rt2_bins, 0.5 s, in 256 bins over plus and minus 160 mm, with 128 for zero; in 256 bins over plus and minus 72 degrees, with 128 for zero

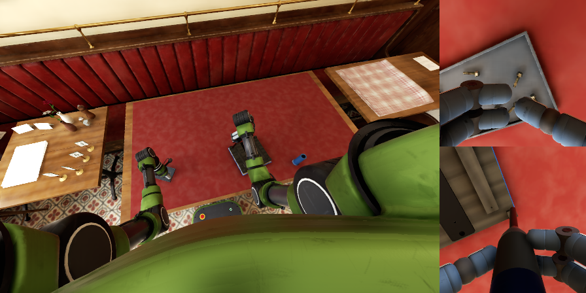R 497 -230 937, 7 24 -97, 4 97 24, 19, tips 0 -18 128, 12 19 130, -12 17 129. L 438 261 801, 13 2 -99, -84 -52 -12, 3, tips 0 10 130, 12 -9 130, -12 -9 131. Base. Camera 94 -14 1737, 43 -10 -90, -23 -97 0

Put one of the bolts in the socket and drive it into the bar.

0 141 90 120 113 134 131 247 128 128 128 128 128 128 128 128 128 128 128 128 128 128 128 250 128 128 128 128 128 128 128 128 128 128 128 128
